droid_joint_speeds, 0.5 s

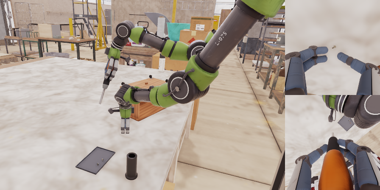R joints -20 39 70 -9 -80 -118, 705 54 293, -1 46 -89, -82 50 27, 19, tips 0 -18 145, 12 20 146, -12 17 147. L joints -15 24 50 35 -48 121, 612 30 18, 0 -1 -100, 56 -83 0, 20, tips 0 19 130, 12 -18 131, -12 -18 131. Torso joints 716. Base. Camera 69 776 565, 48 -80 -35, -85 -53 4

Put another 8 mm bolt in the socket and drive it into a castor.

[0.00, 0.00, 0.00, 0.00, 0.00, 0.00, 0.96, 0.000, 0.000, 0.000, 0.000, 0.000, 0.000, 0.000, 0.000, 0.000, -0.01, 0.04, -0.13, 0.03, 0.09, -0.07, 0.96, 0.000, -0.012, -0.007, 0.000, 0.008, -0.004, 0.000, 0.008, -0.004, 0.000, 0.000, 0.000, 0.000]
